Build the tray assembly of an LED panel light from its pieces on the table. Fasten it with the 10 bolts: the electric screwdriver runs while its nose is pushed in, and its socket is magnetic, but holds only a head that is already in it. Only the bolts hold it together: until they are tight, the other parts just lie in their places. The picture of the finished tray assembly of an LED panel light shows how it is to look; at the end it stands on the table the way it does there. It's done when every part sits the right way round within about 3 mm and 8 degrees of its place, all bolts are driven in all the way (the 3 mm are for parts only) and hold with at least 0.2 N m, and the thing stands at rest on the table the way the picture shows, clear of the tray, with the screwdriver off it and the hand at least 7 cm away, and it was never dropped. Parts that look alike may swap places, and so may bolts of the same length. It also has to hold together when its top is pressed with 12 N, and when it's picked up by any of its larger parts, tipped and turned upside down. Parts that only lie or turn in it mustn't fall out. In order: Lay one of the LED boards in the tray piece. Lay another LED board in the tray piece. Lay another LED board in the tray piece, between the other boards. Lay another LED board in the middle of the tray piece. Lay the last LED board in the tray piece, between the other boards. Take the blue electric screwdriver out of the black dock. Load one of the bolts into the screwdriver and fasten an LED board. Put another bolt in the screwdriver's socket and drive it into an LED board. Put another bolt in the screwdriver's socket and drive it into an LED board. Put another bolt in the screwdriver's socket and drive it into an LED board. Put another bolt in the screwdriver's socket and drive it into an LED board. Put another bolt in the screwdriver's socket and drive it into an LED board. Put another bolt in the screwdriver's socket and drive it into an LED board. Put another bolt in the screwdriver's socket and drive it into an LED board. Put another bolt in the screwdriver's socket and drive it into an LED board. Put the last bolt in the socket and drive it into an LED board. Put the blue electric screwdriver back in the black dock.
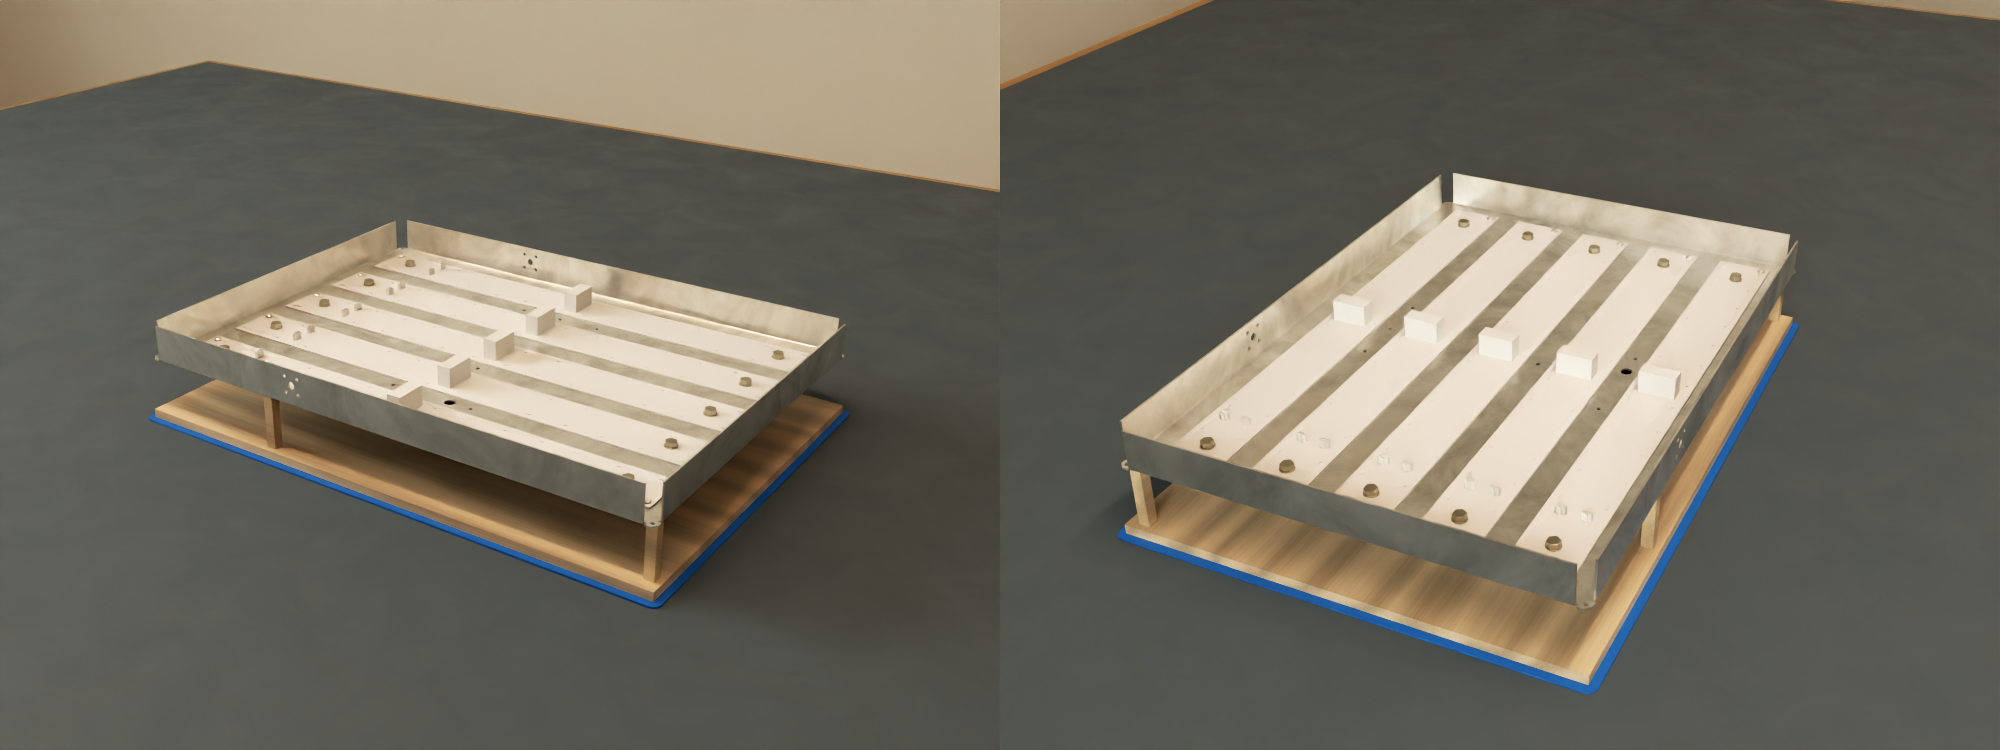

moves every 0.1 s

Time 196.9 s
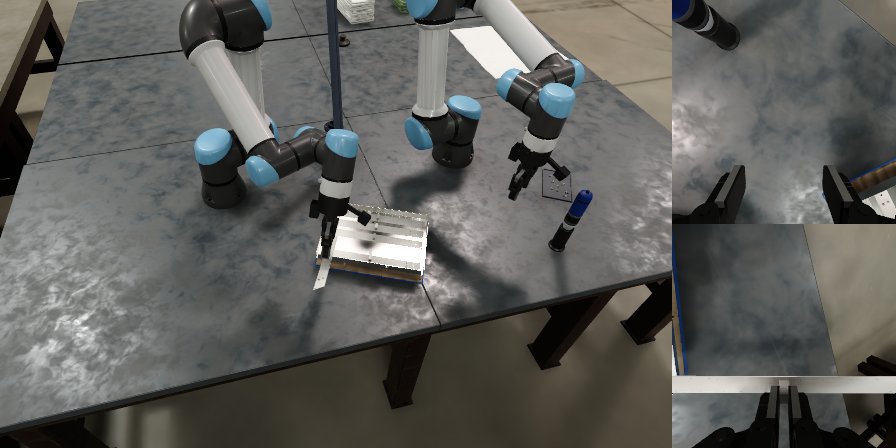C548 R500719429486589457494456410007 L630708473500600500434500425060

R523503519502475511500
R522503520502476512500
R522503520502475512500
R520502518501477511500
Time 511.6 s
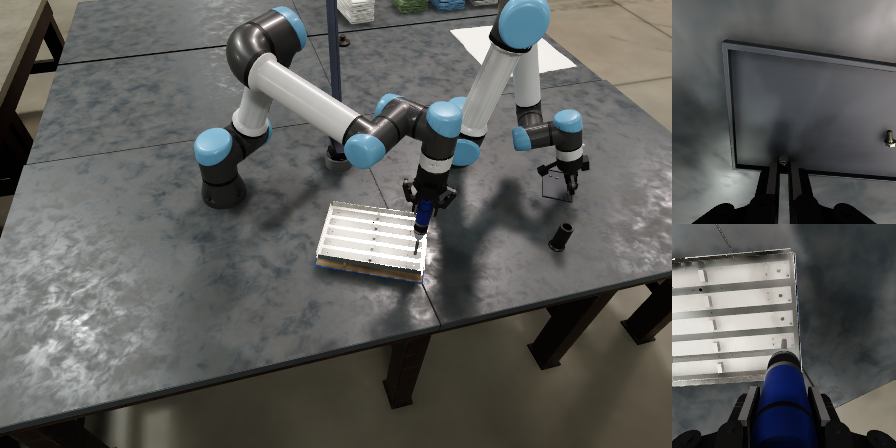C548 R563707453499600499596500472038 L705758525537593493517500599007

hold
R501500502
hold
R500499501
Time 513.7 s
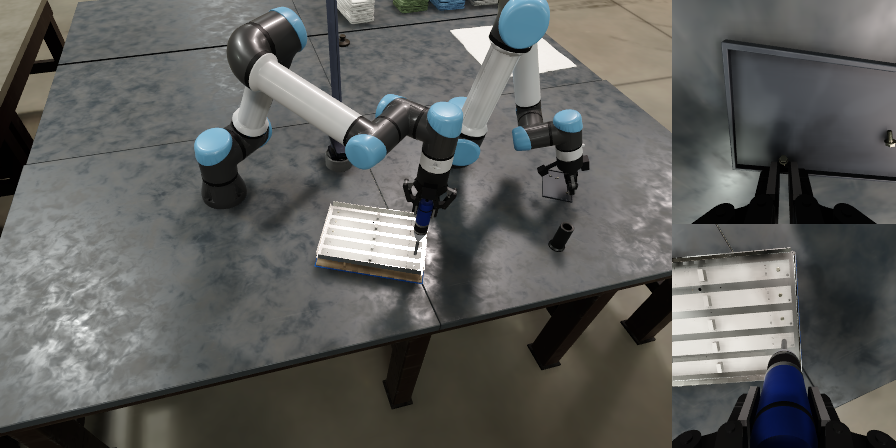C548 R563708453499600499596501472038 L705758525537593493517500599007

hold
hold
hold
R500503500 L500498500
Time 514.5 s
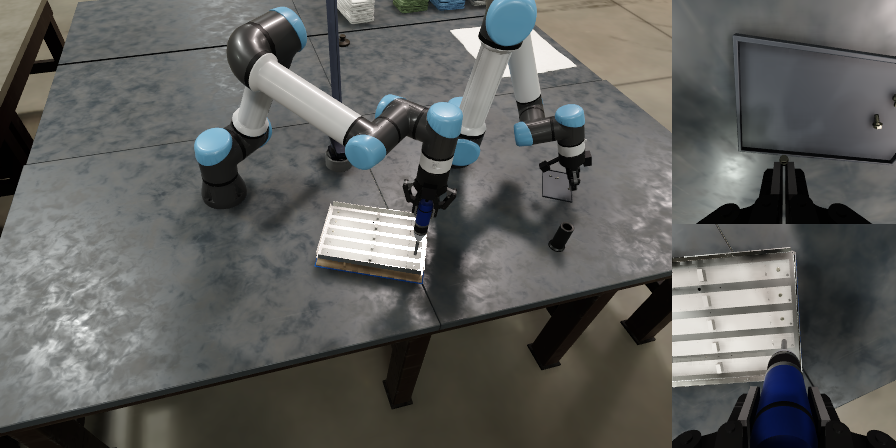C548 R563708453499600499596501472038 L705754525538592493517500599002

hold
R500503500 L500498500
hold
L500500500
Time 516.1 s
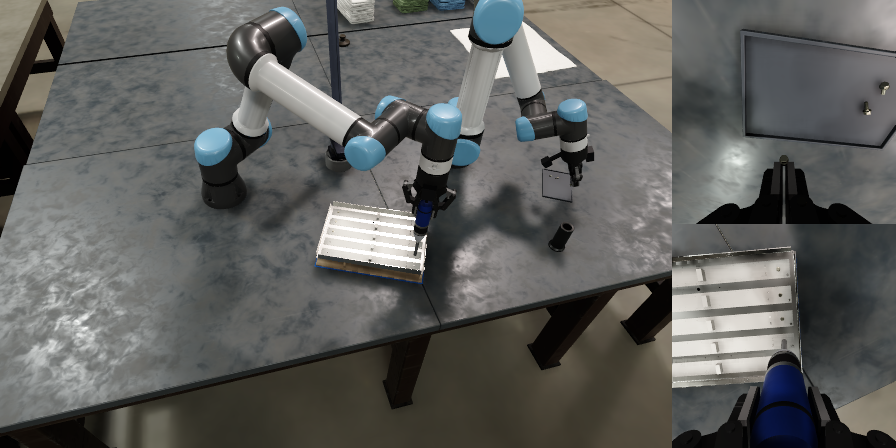C548 R563709453499600499596500472038 L704749525538592493517500599002

L493467495501500503500
L482469488502501507500
L470477480503501511500
L462489474504501514500
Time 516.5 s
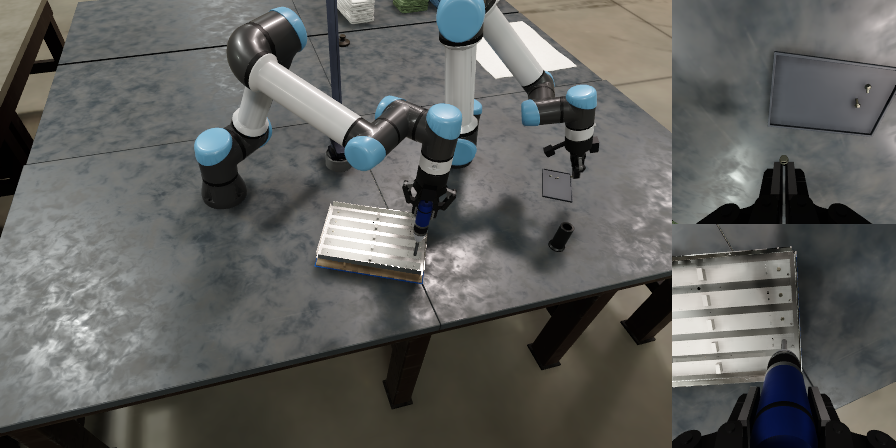C548 R563709453499600499596501472038 L697736520529596495518499598002

L458499471504501515500
L456506469504501517500
R501503501 L456508469504501517500
L458508468503501517500
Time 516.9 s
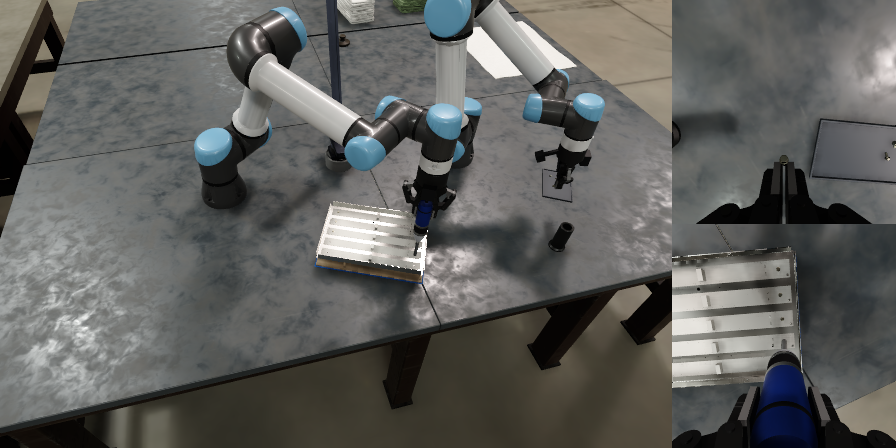C548 R563709453499600499596501472038 L680736509509600501519497598002

L459508469503501517500
R500502500 L459508469503501517500
L459507469503501517500
R500503500 L457507469503501517500
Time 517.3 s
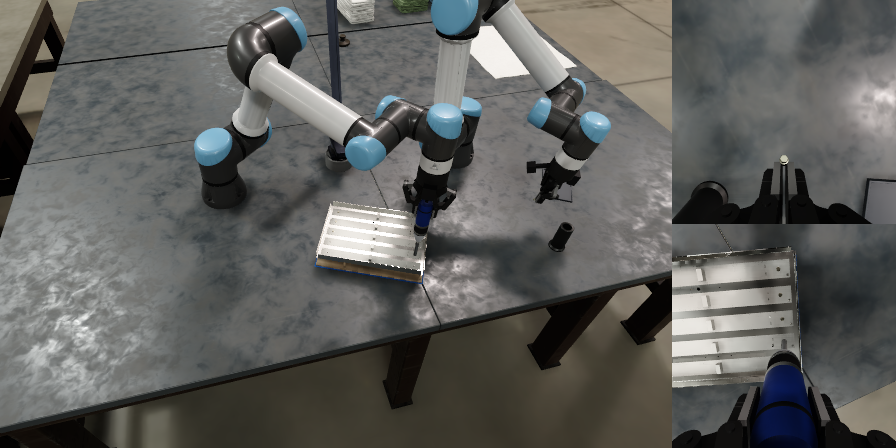C548 R563709453499600499596501472038 L660739494483598507522496598002

L455507468503501517500
L456507468503501517500
L457506468503501517500
L457506469502501518500
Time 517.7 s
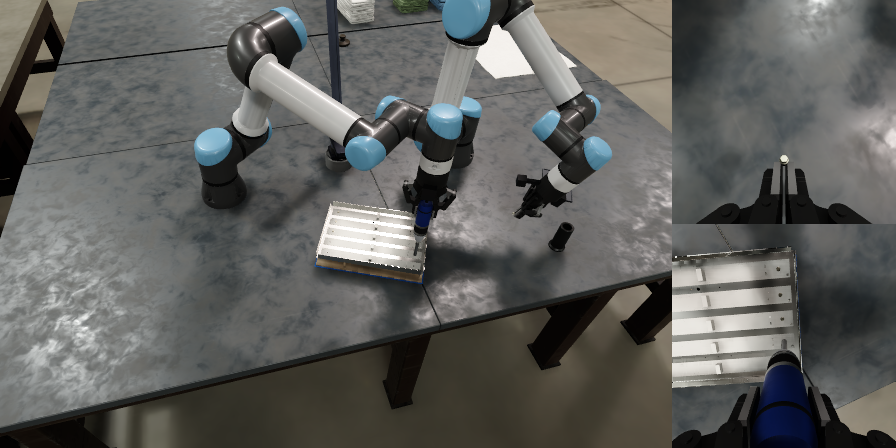C548 R563709453499600499596501472038 L641741481461591514524496597002

L457506470502500518500
L457508469503500517500
L457509468503500517500
L459509469502500517500
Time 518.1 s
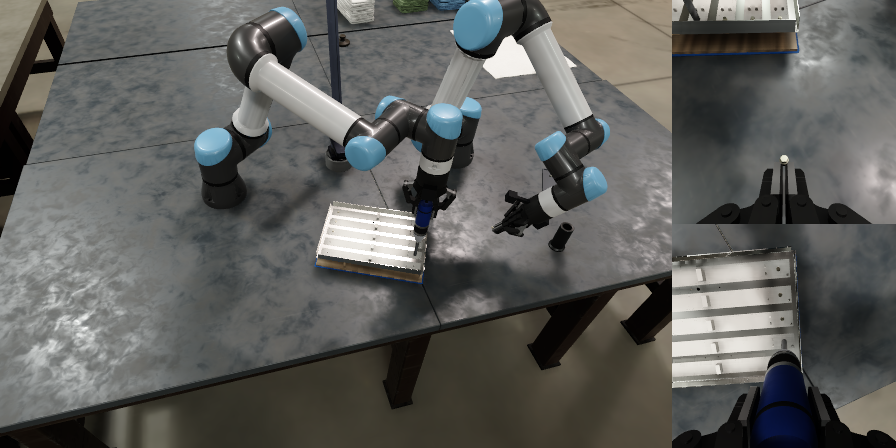C548 R563709453499600499596501472038 L622744468441579518526497596002

L461507471502500516500
L467506476502500514500
L474505482501500511500
L482503487500500508500
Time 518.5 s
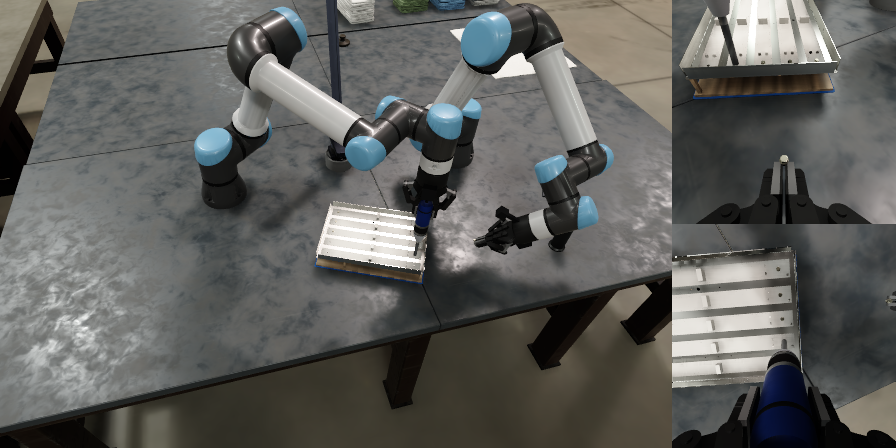C548 R563709453499600499596501472038 L609746458428566521528499596002

L486503490501500506500
L491503494501499504500
L494502496500499503500
hold
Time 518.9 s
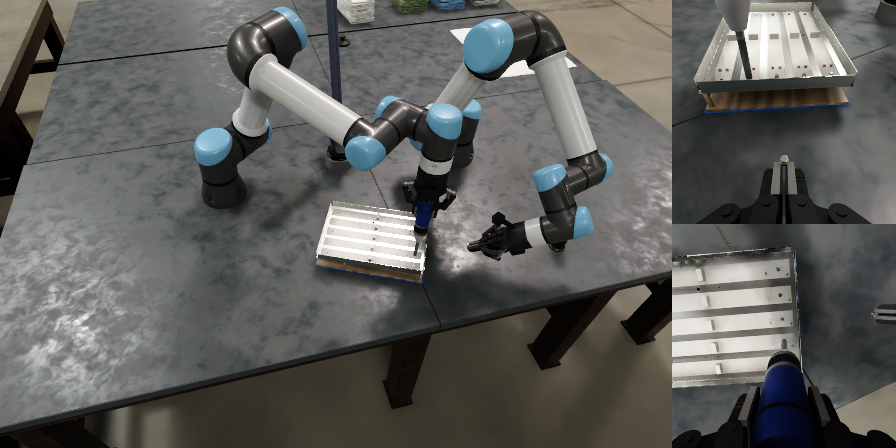C548 R563709453499600499596501472038 L603747454423560521527501596002

L499501499
hold
hold
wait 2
R500501500
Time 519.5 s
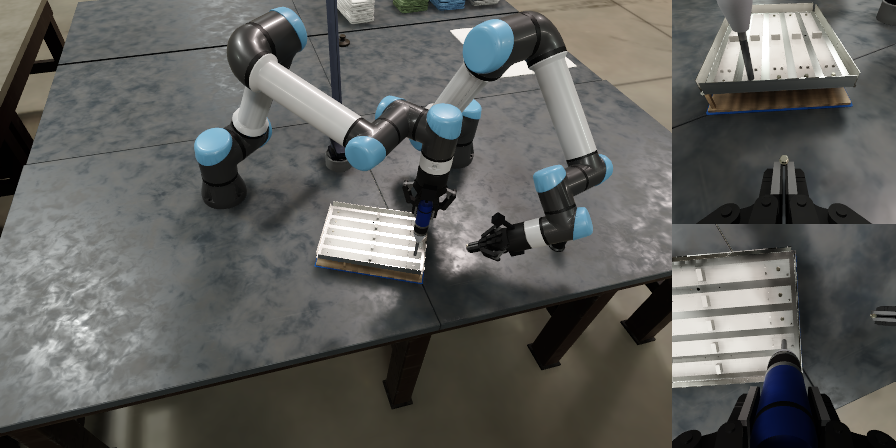C548 R563709453499600499596501472038 L603747454423560521527501596002

R500499500
R500498500
hold
hold
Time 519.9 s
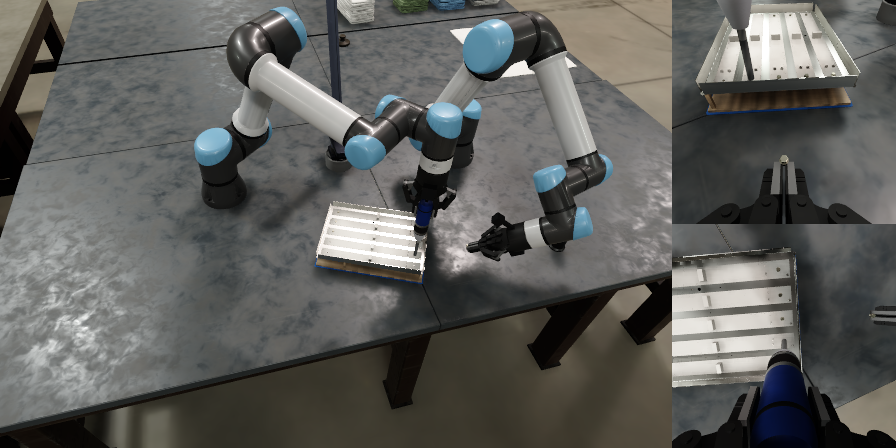C548 R563708453499600499596501472038 L603747454423560521527501596002

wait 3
R500501501
R500502501
R500502500
R500502500
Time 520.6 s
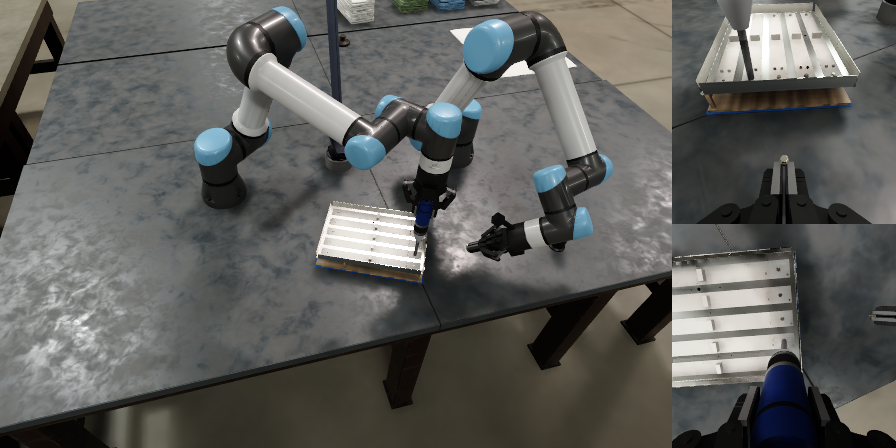C548 R563708453499600498596500472038 L603747454423560521527501596002

R500502500
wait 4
R500502500
R500503500
hold
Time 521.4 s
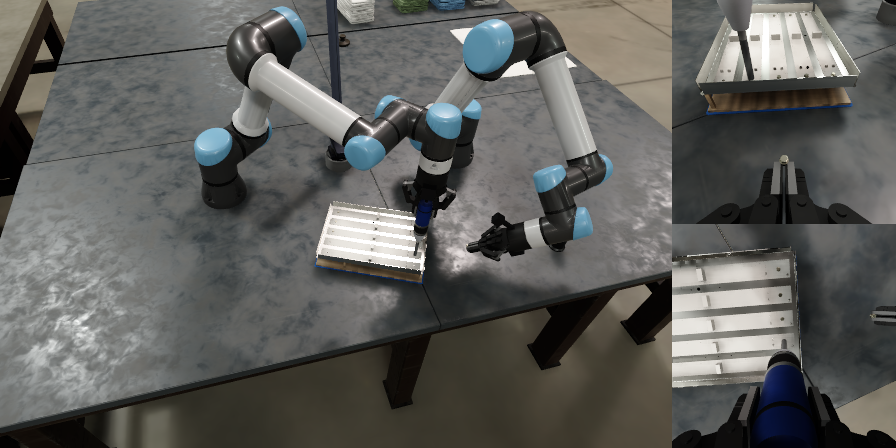C548 R563709453499600499596500472038 L603747454423560521527501596002

hold
hold
hold
R500503500
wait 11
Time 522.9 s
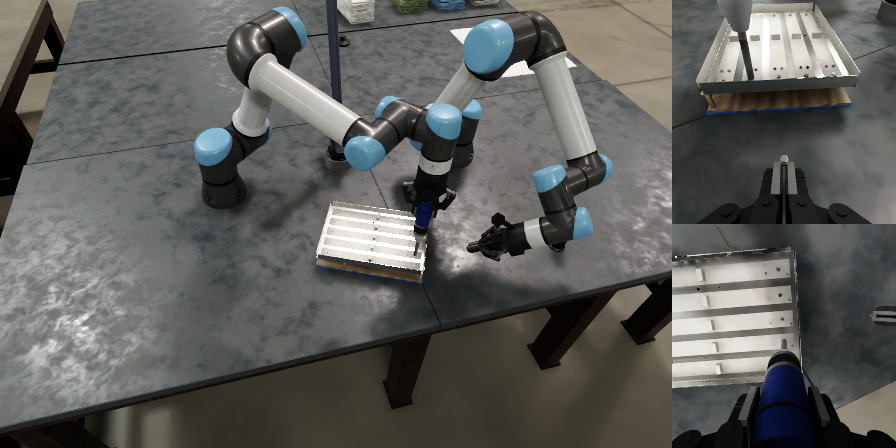C548 R563709453499600499596500472038 L603747454423560521527501596002

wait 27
R500502500
R500497500
R500491500
R500483500
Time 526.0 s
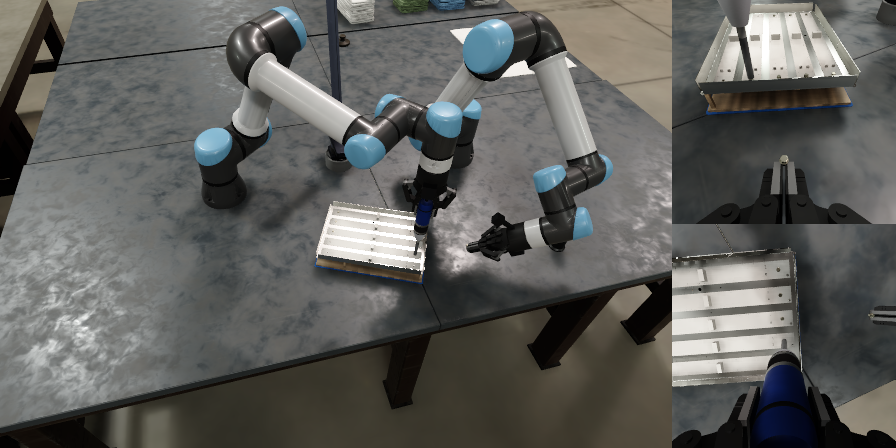C548 R563707453499600499596500472038 L603747454423560521527501596002

R501472500
R503464500500502500500
R506462501500505500500
R515472501500512500500
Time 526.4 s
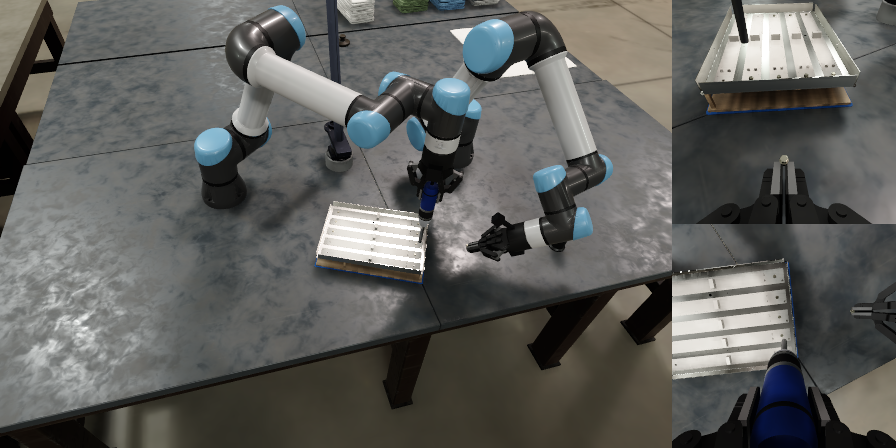C548 R564694453500600499595500469038 L603747454423560521527501596002

R524485501500519500500
R530494501501523500500
R531495502500525500500
R533496503500526500500
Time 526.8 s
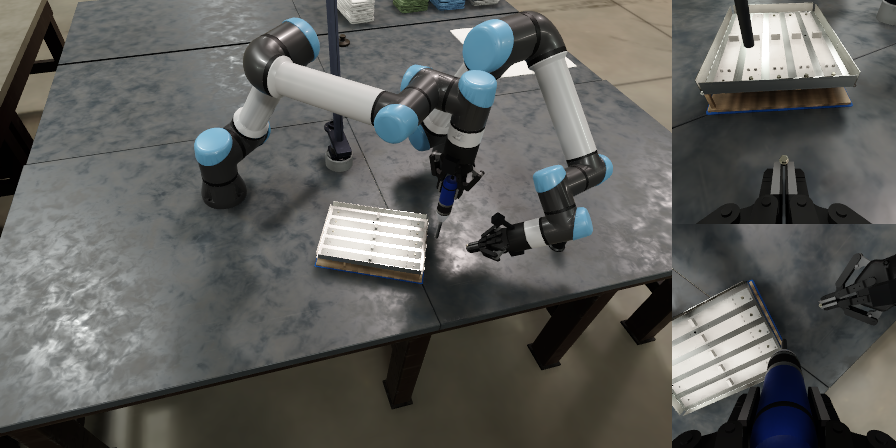C548 R578689454498600499576501435038 L603747454423560521527501596002

R535496503500527499500
R534497502500527499500
R534497501500527500500
R531497501500524500500
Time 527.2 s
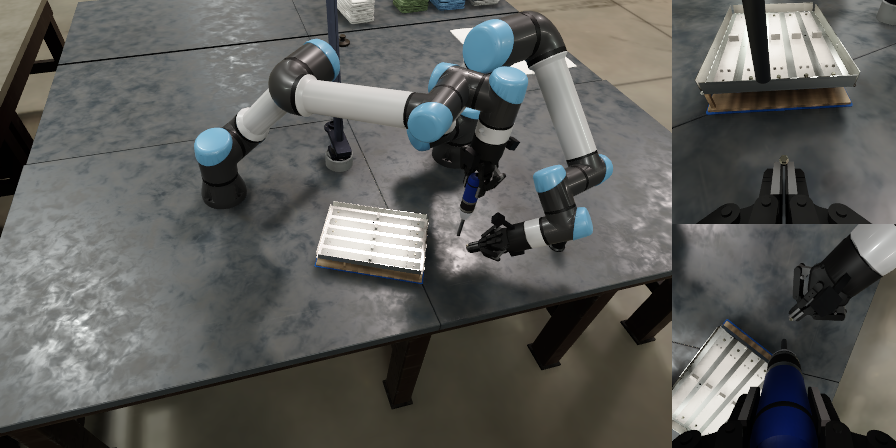C548 R591688455498600499548500412038 L603747454423560521527501596002

R525498502500520500500
R519503501500515499500
R512510501500510500500
R507511500500506500500
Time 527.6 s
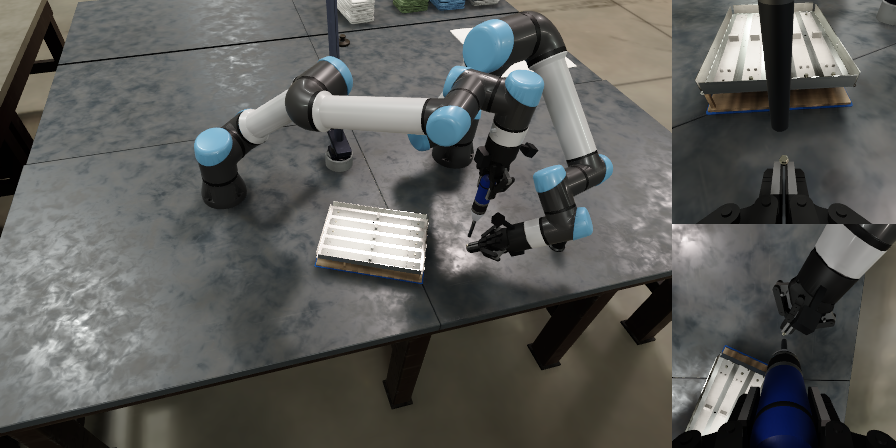C548 R600691455497600499525500403038 L603747454423560521527501596002

R503509500
R501505500
R500504500
hold
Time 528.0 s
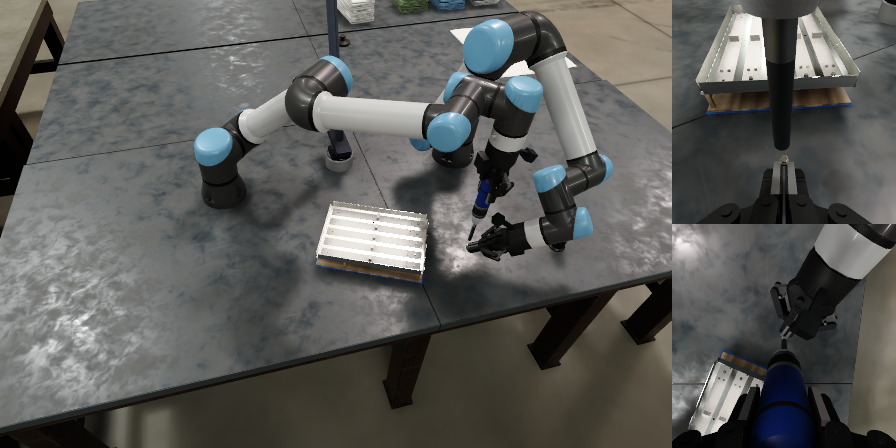C548 R600694455498600499524500403038 L603747454423560521527501596002

hold
hold
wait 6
R500504501
R500509502
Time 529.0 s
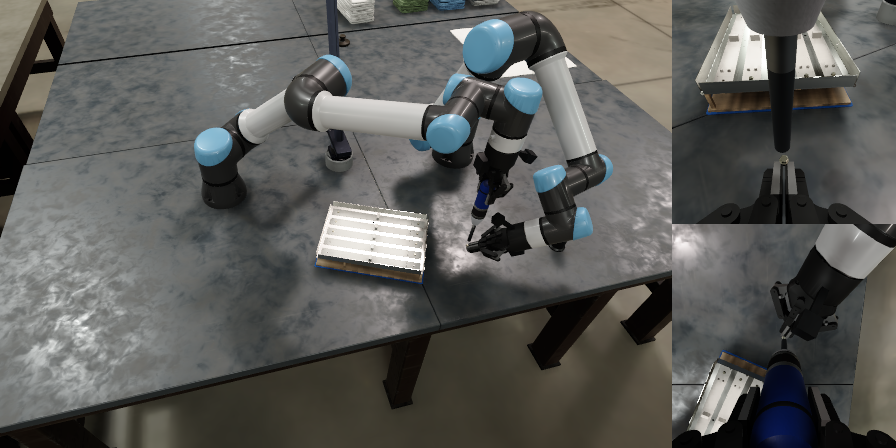C548 R600695456498600499524500403038 L603747454423560521527501596002

R500511501
R499509501
R499506500 L501499500
R500503500
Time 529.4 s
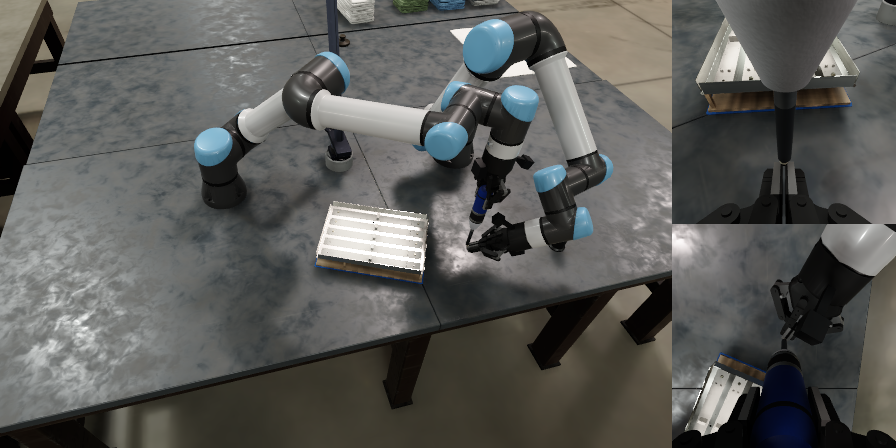C548 R600700456498600499524500403038 L603747454423560521527501596002

R500501500
hold
hold
L500499500
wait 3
R500500500500498500500
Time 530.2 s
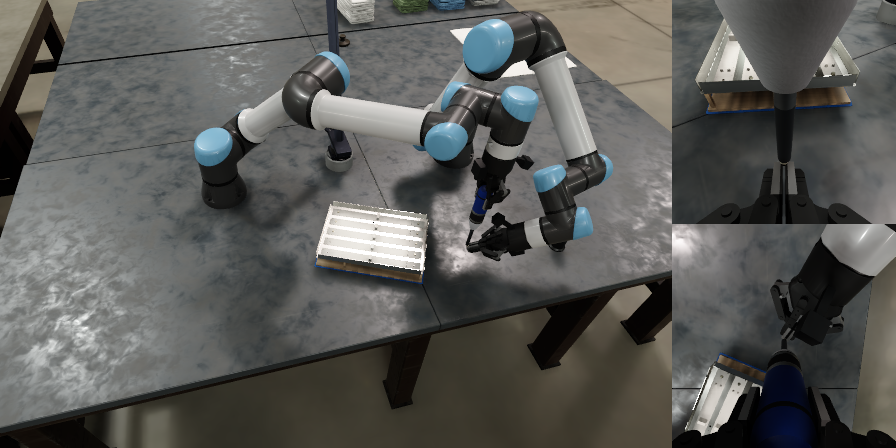C548 R600700456498600499524500403038 L603747454423560521527501596002

R500500500500493500500
R500500500500486500500 L500499500
R500500500500478500500
R500500500500472500500
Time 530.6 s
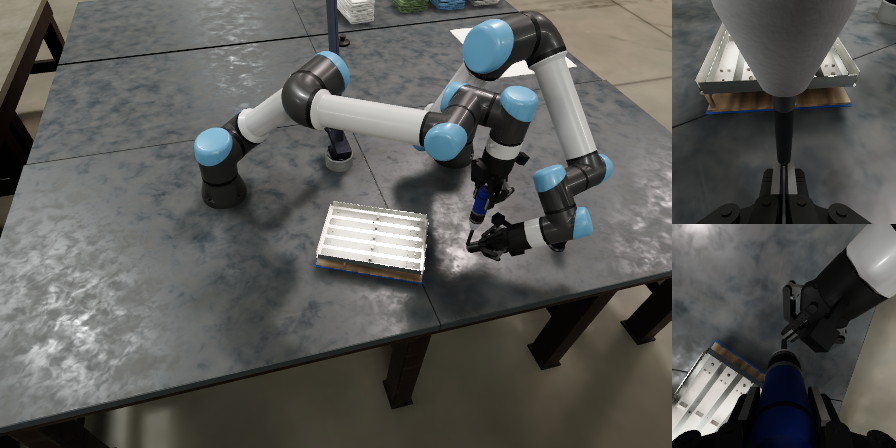C548 R600700456498600499544500410038 L603747454423560521527501596002

R499499500500471500500
R499500500500471500500
R499500500500470500500
R499499500500470500500
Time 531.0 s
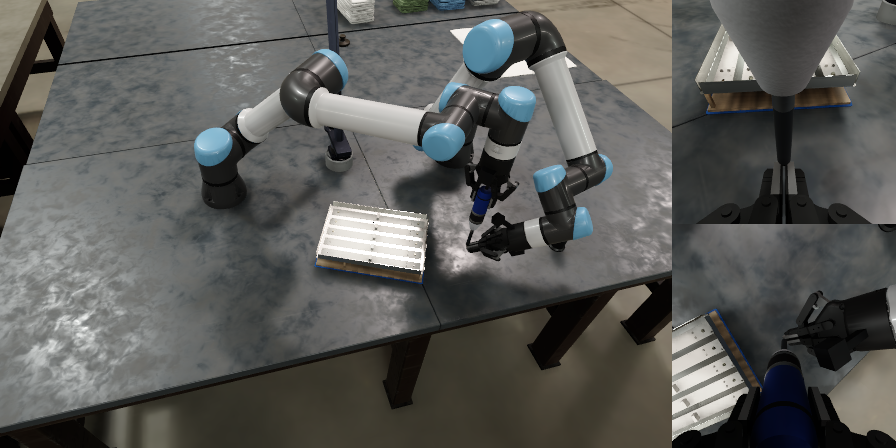C548 R600700456499600499582500443038 L603747454423560521527501596002

R500499500500471500500
R500499500500477500500
R500500500501488500500
R500500500501499500500
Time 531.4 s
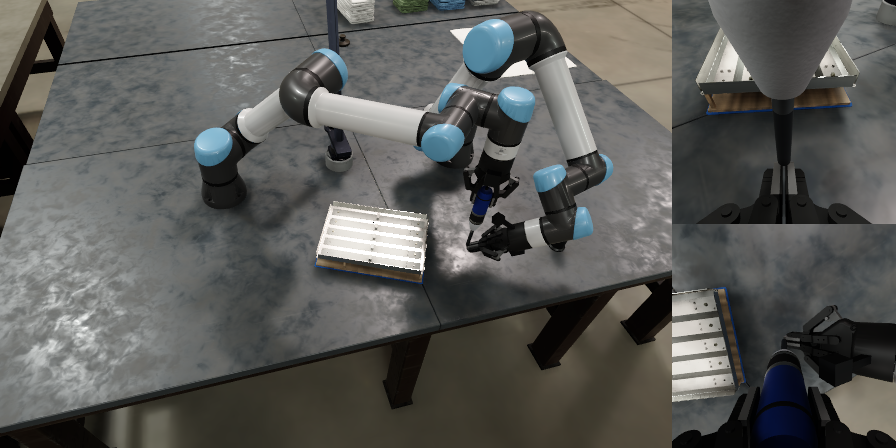C548 R600700456499600499594500467038 L603747454423560521527501596002

R500500500500506500500
R500500501500507500500
R500500500500504500500
hold
